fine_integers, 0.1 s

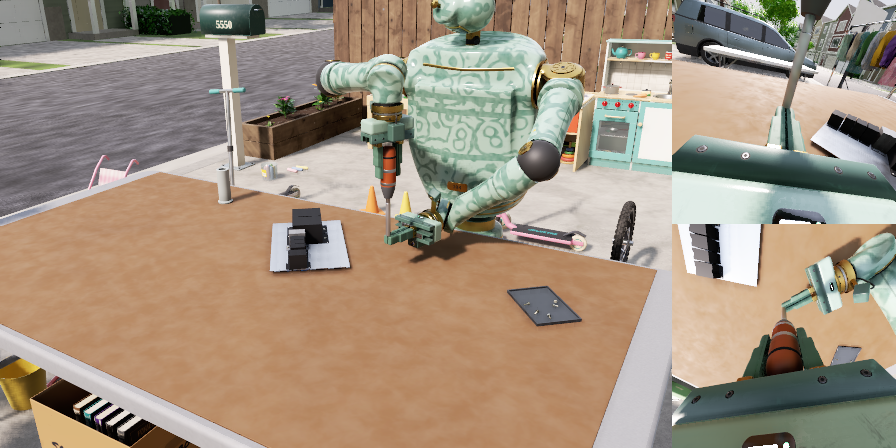R 556 -6 251, 1 2 -100, -88 48 0, 35. L 548 -1 85, 97 -26 0, -26 -97 0, 1. Base. Camera 1736 634 662, -77 -51 -37, -54 84 -3
55624,-565,25118,-15883,26930,143,3499,54845,-105,8480,20790,-2782,20852,89,0,0,0

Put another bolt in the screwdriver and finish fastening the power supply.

55583,-612,25226,-15917,26986,51,0,54817,-52,8417,20796,-2759,20854,1489,0,-2,0
